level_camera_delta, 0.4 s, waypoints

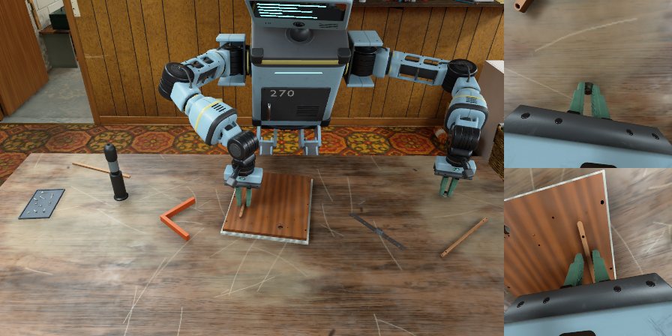R -28 788 966, 0 100 0, -99 0 16, 18. L 645 804 1035, 0 100 0, -96 0 27, 14. Base. Camera 1587, 0 56 83, 100 0 0

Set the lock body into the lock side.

R537436514504502482505 L475447504496505515487
